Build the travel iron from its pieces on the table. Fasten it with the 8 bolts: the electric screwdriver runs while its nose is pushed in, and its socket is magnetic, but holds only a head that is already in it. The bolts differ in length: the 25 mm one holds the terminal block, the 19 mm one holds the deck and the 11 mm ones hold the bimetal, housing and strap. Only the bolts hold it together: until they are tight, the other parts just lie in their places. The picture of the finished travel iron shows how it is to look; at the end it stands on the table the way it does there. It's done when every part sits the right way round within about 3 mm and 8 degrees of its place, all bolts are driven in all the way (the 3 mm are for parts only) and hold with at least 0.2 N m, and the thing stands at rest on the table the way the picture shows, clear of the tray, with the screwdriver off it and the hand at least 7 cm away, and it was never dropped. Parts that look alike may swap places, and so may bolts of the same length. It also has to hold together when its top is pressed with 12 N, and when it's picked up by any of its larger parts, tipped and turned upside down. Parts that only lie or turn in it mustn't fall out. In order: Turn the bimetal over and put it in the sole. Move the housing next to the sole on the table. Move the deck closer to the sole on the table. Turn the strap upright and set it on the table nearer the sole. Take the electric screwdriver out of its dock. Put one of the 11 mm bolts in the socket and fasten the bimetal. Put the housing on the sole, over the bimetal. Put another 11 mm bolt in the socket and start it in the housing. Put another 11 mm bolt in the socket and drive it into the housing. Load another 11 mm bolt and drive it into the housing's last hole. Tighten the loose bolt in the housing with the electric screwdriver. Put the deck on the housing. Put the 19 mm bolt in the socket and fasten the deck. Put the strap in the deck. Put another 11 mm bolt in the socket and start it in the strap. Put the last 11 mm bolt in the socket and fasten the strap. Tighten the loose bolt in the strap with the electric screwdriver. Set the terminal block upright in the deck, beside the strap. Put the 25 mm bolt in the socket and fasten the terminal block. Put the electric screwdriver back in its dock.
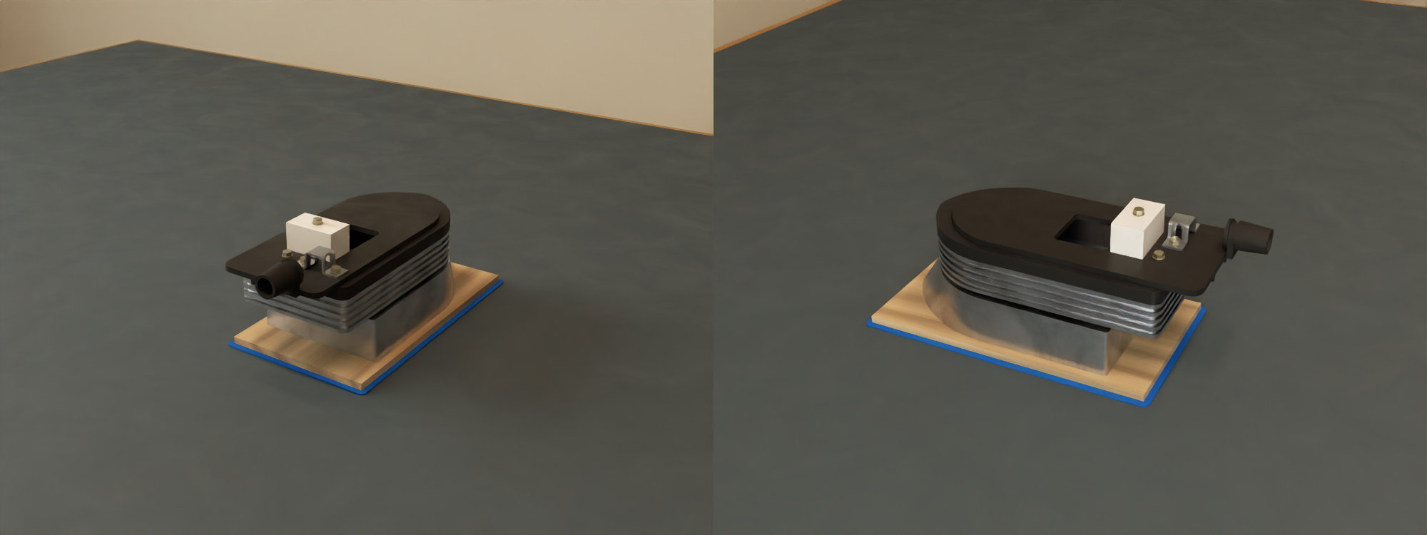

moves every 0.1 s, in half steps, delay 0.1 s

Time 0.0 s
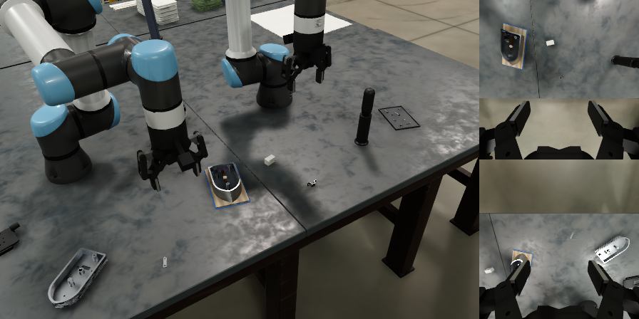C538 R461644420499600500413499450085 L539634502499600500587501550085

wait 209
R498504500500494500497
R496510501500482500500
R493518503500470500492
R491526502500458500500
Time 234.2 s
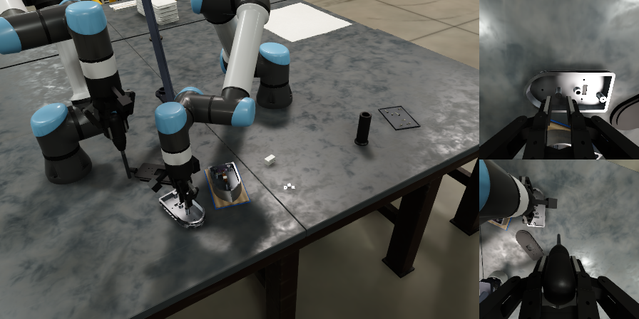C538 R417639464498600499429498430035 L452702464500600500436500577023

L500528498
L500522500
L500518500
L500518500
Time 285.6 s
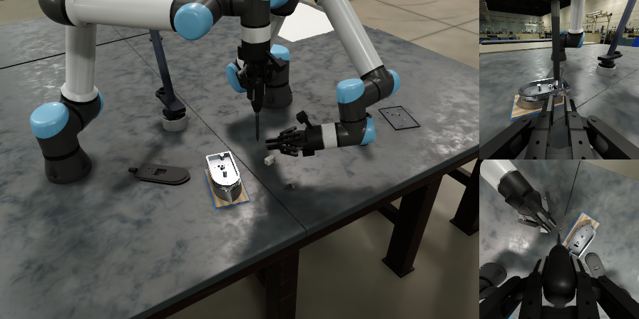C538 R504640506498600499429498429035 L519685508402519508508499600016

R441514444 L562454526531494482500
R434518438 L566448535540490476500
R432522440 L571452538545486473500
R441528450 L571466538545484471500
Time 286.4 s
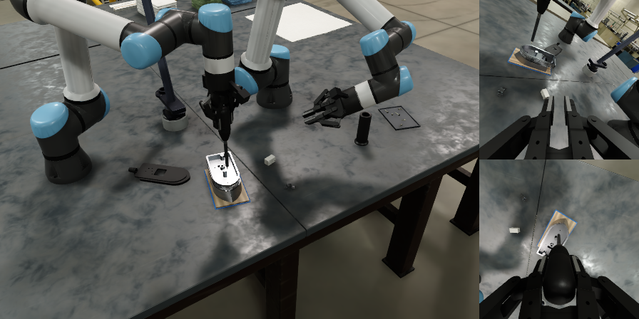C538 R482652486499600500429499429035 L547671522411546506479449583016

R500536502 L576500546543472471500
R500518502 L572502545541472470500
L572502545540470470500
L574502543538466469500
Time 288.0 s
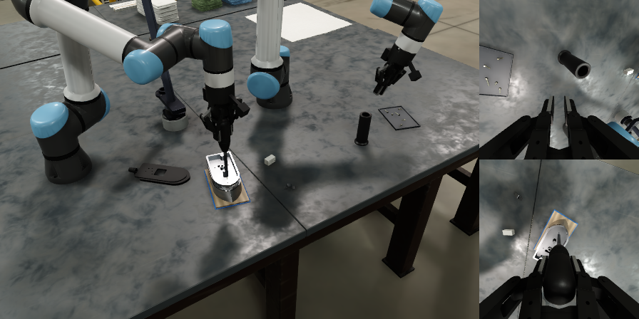C538 R482660486498600500429498429035 L612672562467594502421473445016

L576534546510450472484
L571554540508452475500
L566570535505456477500
L557580529503462478500
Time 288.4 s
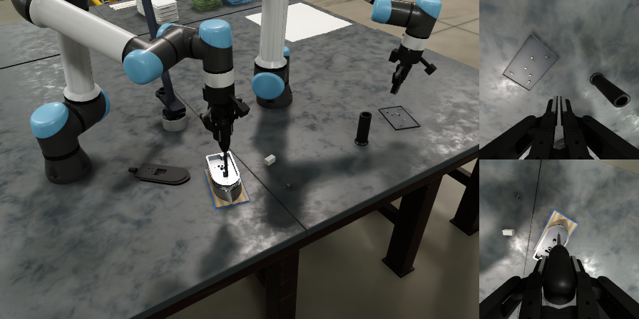C538 R482660486498600500429498429035 L628679571485599501444492418000

L550584525500466480508
L535578518501476486500
L520568511500486490500
L510554502499494494500
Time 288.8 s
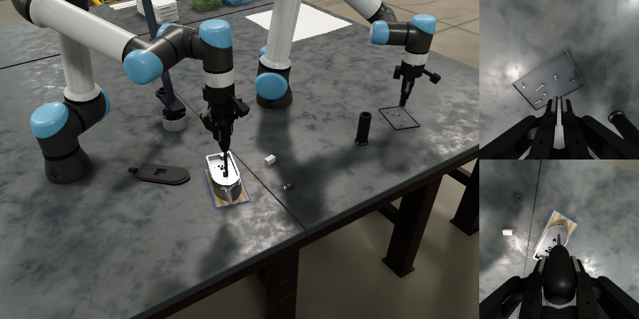C538 R482660486498600499429498429035 L639696577497600500466499406006

L502542498
L500524498500500498500
hold
hold
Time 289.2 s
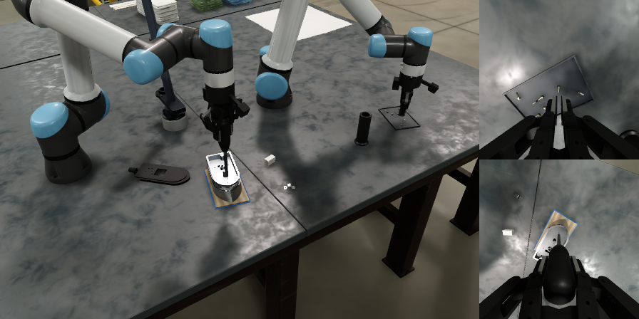C538 R482660486498600499429498429035 L640705577499600500468500405006

L498502500
hold
hold
hold
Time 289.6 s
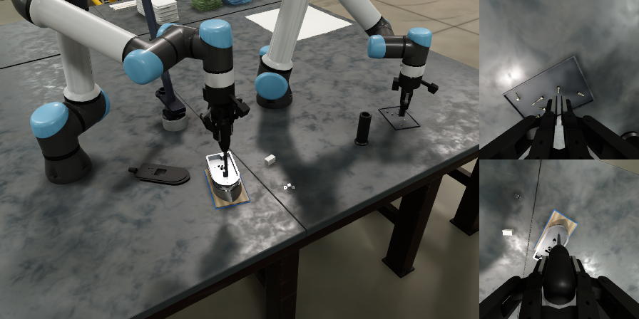C538 R482660486498600499429498429035 L640706577500600500468500405006

hold
hold
hold
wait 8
R500500500
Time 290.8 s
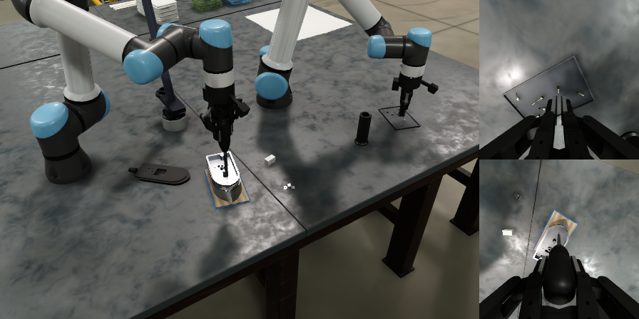C538 R482660486498600499429498429035 L640706577500600500468500405006

R502504500
R502508498
R502508498
R500508498
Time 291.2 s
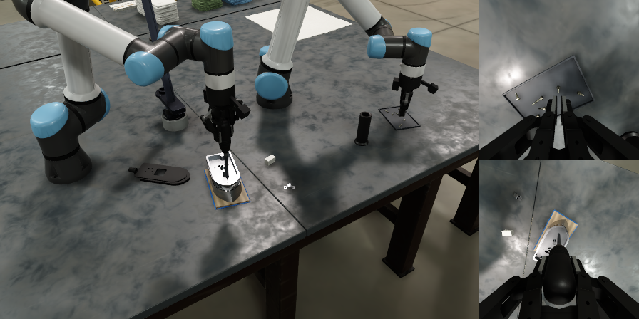C538 R482661486498600500429498429035 L640706577500600500468500405006

R500508500
R500508500
R500506502
R500506502
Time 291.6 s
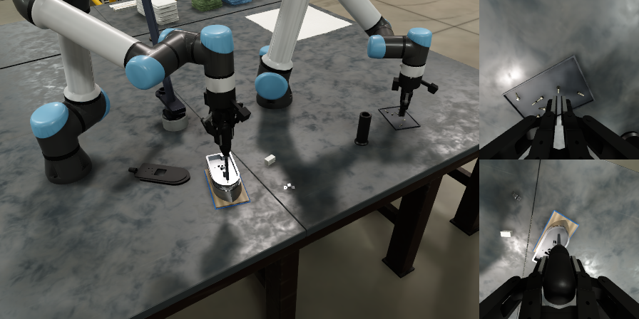C538 R482663486498600499429498429035 L640706577500600500468500405006

R500498500
hold
hold
hold
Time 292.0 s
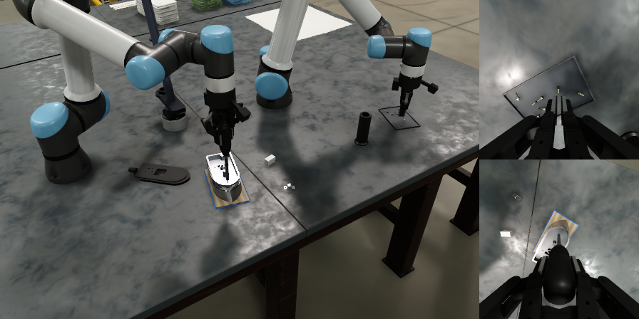C538 R482663486498600500429498429035 L640706577500600500468500405006

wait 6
R498498500
R498500498
R500502500
R500506500
R500506500
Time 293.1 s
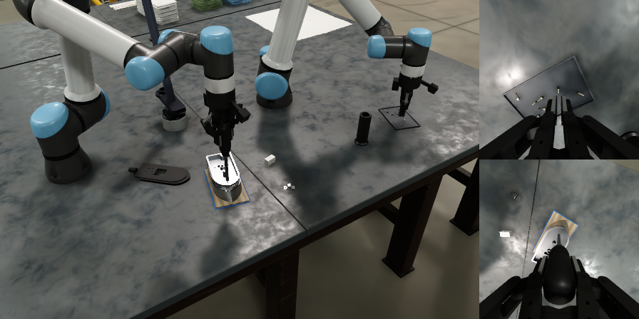C538 R482664486498600500429498429035 L640706577500600500468500405006

R500508500
R500508500
R500498500
hold
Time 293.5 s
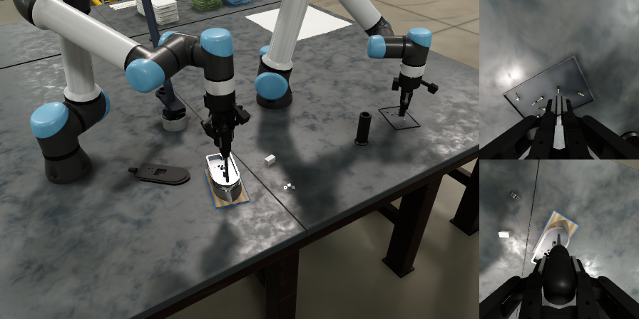C538 R482665486498600499429498429035 L640706577500600500468500405006

hold
hold
hold
hold
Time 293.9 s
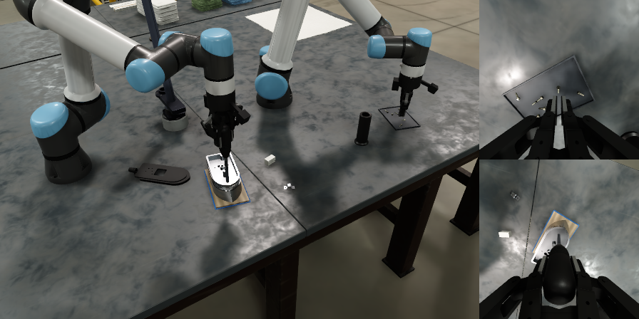C538 R482665486498600499429498429035 L640706577500600500468500405006

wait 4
R498502500
R498506502
R498510502
R500512502
hold
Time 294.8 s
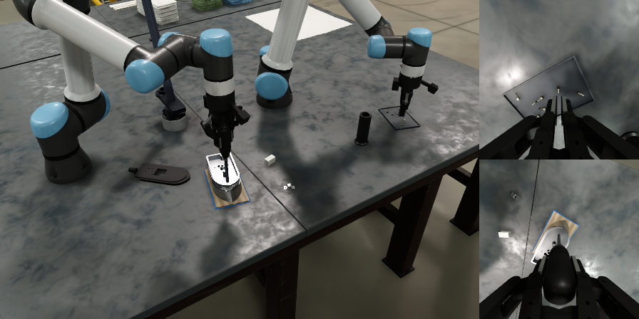C538 R482665486499600499429498429035 L640706577500600500468500405006

hold
hold
hold
hold
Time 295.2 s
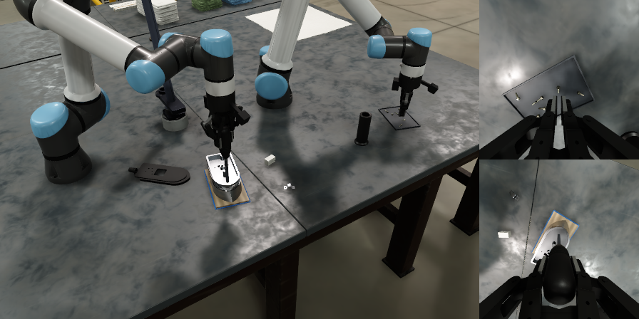C538 R482665486498600499429498429035 L640706577500600500468500405006

hold
hold
hold
hold
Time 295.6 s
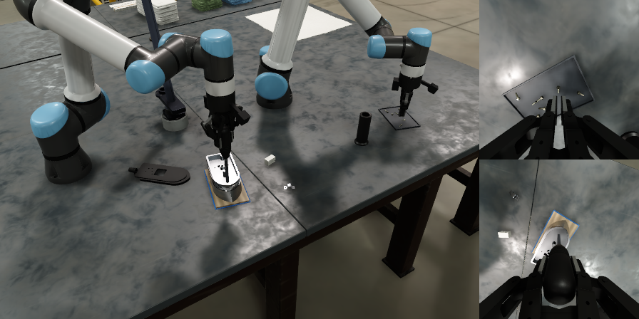C538 R482665486498600499429498429035 L640706577500600500468500405006

hold
hold
hold
R500502500
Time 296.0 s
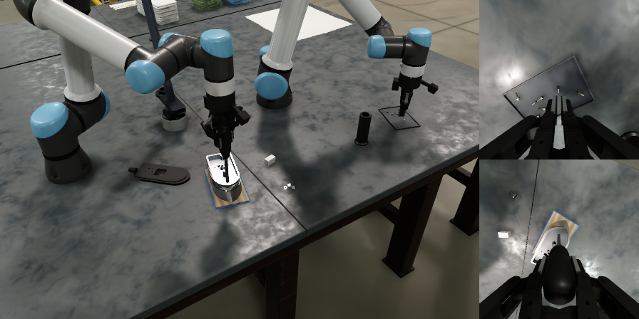C538 R482665486498600499429498429035 L640706577500600500468500405006

R500498500
hold
hold
hold
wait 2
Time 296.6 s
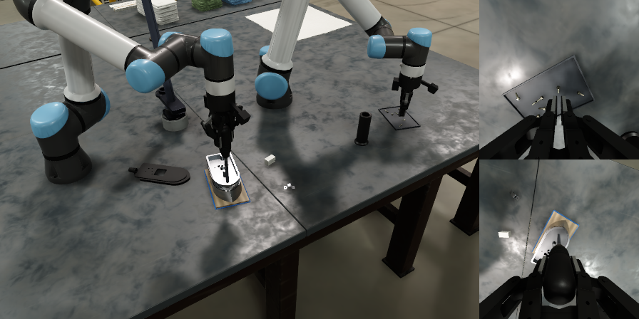C538 R482665486498600499429498429035 L640706577500600500468500405006

hold
hold
hold
hold
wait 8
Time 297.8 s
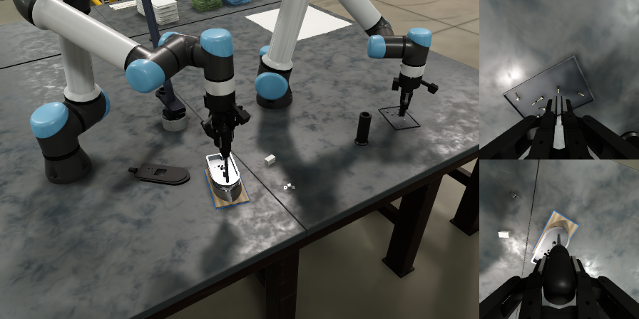C538 R482665486498600499429498429035 L640706577500600500468500405006

hold
hold
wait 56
R500494500
R500484500
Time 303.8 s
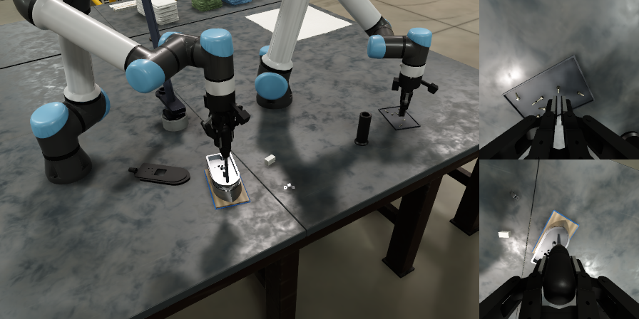C538 R482665486498600499429498429035 L640706577500600500468500405006

R500470498
R501462496
R504454501500506500500
R508440508500516500500
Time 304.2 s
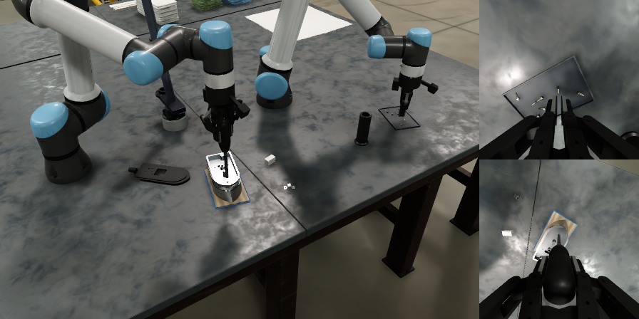C538 R482659486498600500429498430035 L640706577500600500468500405006

R515438518500530500500
R523448526500544500500
R528460529500552500500 L500506500500504500500
R533460528500556500500 L502514502500508500500
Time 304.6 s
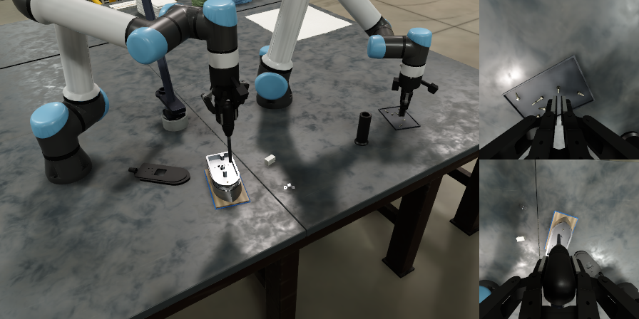C538 R487646491498600499410498456035 L640706577500600500467500406006

R533462526502556500500 L502518502500508500500
R534466530502556500500 L500516502500506500500
R536466531500556500500 L500512500
R536464531500556500500 L502512500
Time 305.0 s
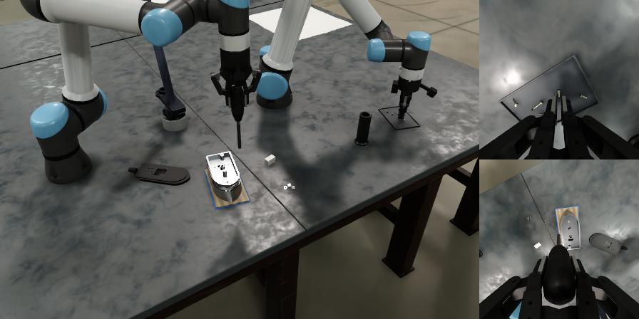C538 R493639496498600500400498492035 L640709578500600500463500407006

R535462528500556498500 L504508501
R532462530500556498500 L504502499
R531464527500552500500 L507500497
R530468523500546500500 L505500497
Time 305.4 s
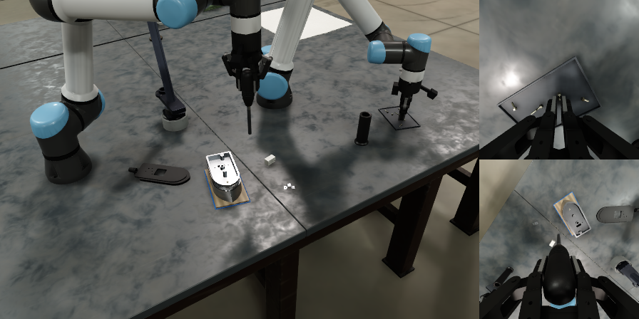C538 R501631503499600500406499535035 L641711577500600500463500407006

R523476517502536500500 L502502498
R516482512502526500500 L502504498
R509490506500514500500
L500502500500502498494
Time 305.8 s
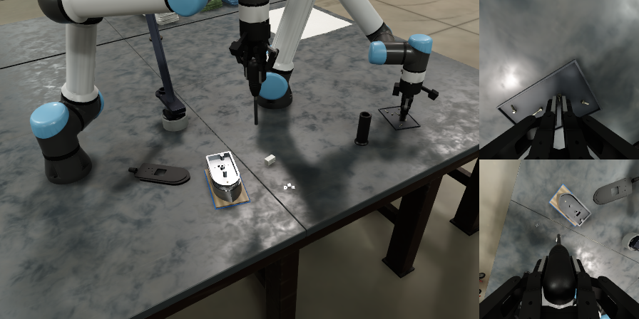C538 R505626506499600501418499557035 L642711577500600500463500407006

hold
L498498500500500500500
L498502500
L500504500
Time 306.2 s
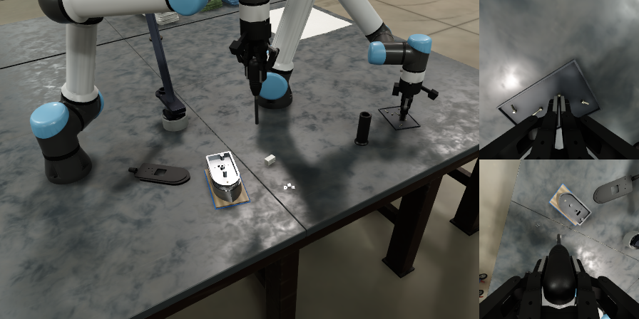C538 R506626506499600501418499557035 L642711577501600500462500407002

hold
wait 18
L500498500
L500482500
L500460498
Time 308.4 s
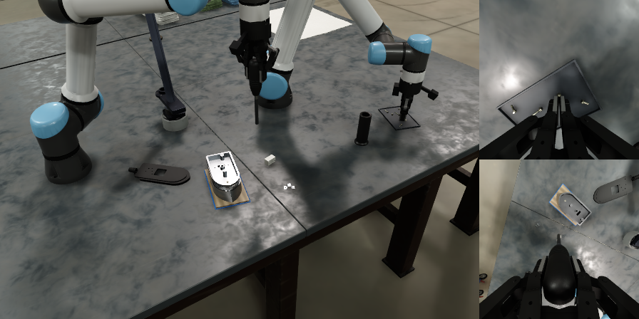C538 R506626506499600501418499557035 L642711577500600500462500407002

L497438497500504502500
L487428495499510506500
L472422488500518510500
L457420480501526515500
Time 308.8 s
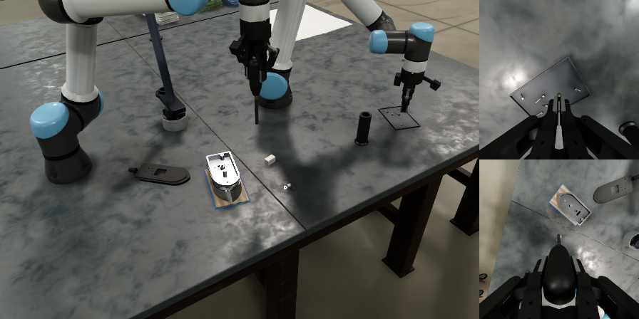C538 R506626506499600501418499557035 L640699576499600500459499409002

L448418474500532518500
L441426468497538522500
L435436461495544523500
L430450458494546525500
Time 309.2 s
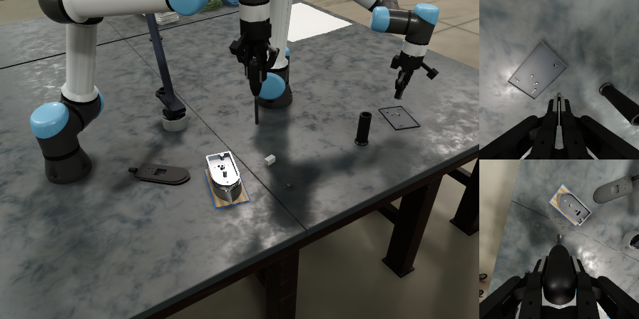C538 R506626506499600501418499557035 L629682571488599501439493421002

L424466454492548529500
L421482452487550530500
L421492452485550529500
L423496452483548529500
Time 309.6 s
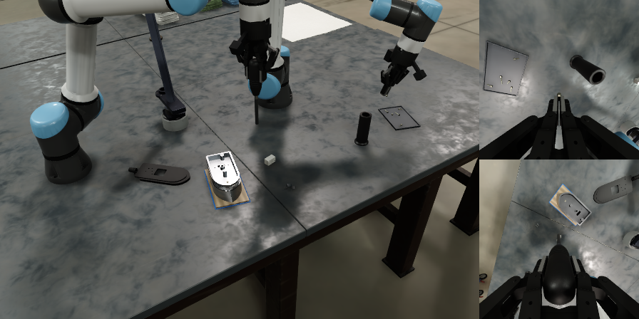C538 R506626506499600501418499557035 L613674561470595502418475448002

L422500454481546531500
L422502456479546530500
L422502456475546529500
L420502453473544529500
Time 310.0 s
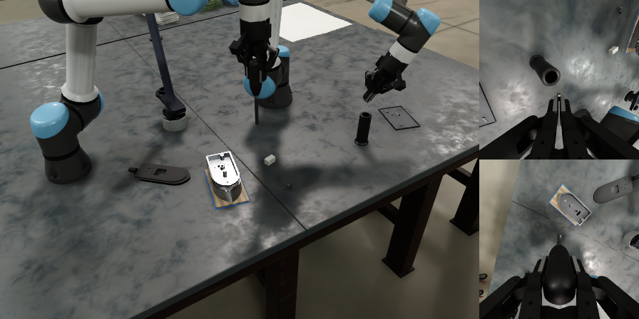C538 R506626506499600501418499557035 L594674550450587504414451489002

L421500452473542531500
L423498452471540530500
L424498454469538530500
L424500456467536529500
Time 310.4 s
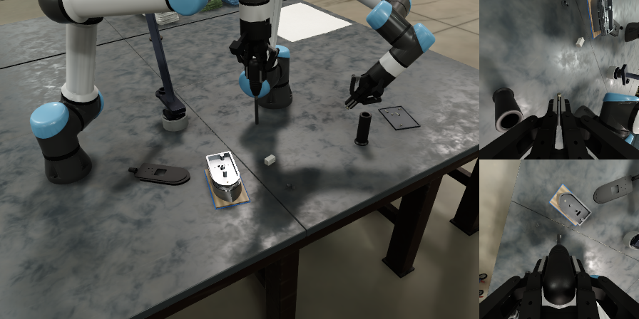C538 R506626506499600501418499557035 L577673540435575506428436527002

L421500458464534531500
L421500458462534531500
L421498460460532530500
L423498460458530532500
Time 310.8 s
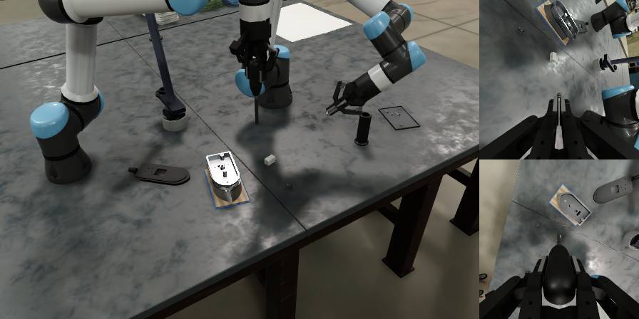C538 R506626506499600501418499557035 L562673532423563507451434557002

L423500458458526532500
L422502454458524532500
L420504453456522531500
L422512454454522531500
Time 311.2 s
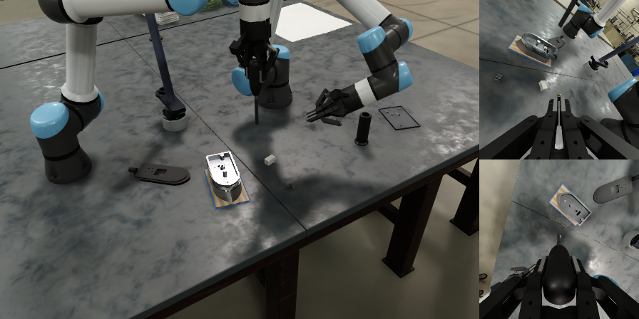C538 R506626506499600501418499557035 L545673523412547507479448583002

L426524457454518531500
R500502500 L427536459454516531500
R500516502 L429548460457512529500
R500528502500502500500 L433552462462508524500
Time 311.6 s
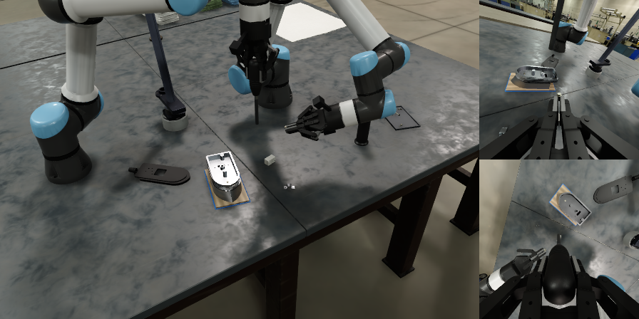C538 R506627506499600501418499557035 L527679512404527509504481598002

R502536500 L438540476471504518500
R502536498 L441524489483502511500
R500536500 L451510499493500505500
R498534500 L464504504
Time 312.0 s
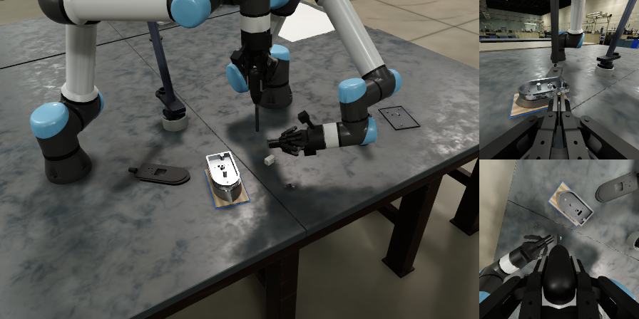C538 R506635506499600501418498558035 L513686508402517508509500600002

R498530502 L481500504
R498522502 L494500501
R500510502
R500502500
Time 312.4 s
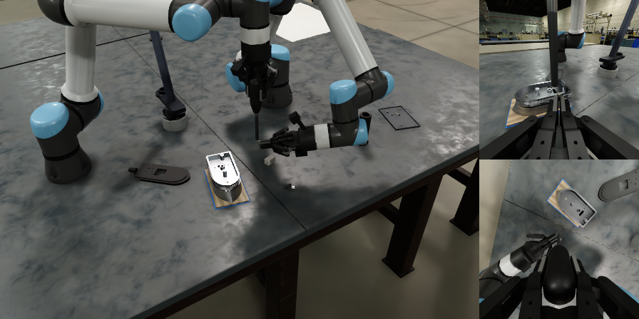C538 R505641507499600501418499558035 L510686508402517508508500600002

hold
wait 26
R502500502
R507504508
R510508510
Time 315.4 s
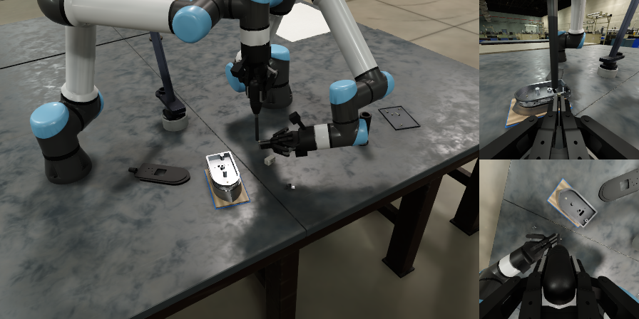C538 R506642507499600501418499558035 L510686508402517508508500600002

R509510506
R506508501
R502504502
R499502504 L500498500
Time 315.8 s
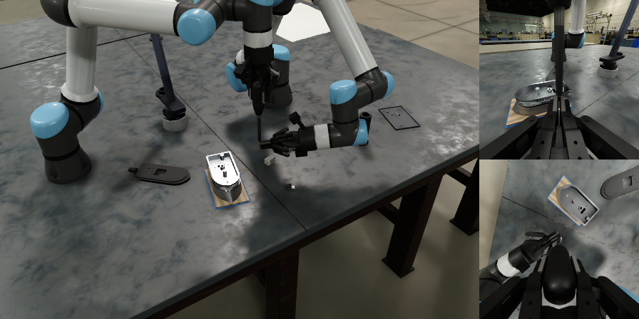C538 R507644508499600501418499558035 L510687508402517508508500600002

R497502503
R496502501
R496502499
R497502497
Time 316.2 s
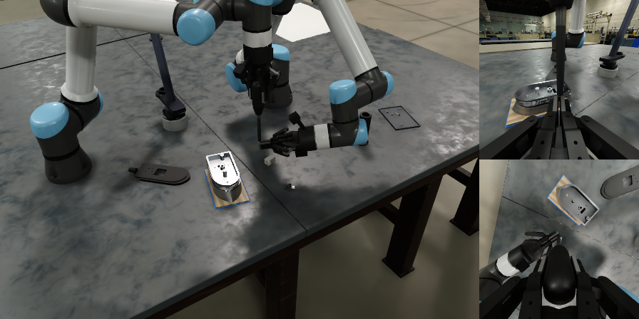C538 R507644509499600500418499558035 L510687508402518508508500600002

R499502494
R504502493
R505502495
R504502499500498500500
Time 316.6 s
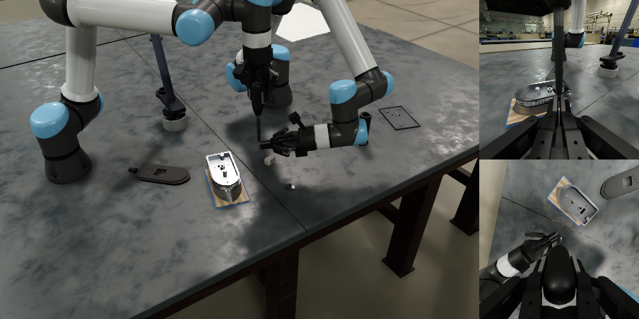C538 R507644508499600501418499558035 L510687508402518508508500600002

R504502501498488500500
R504502501498476498500
R502502502498458498500
R500500502500444498500
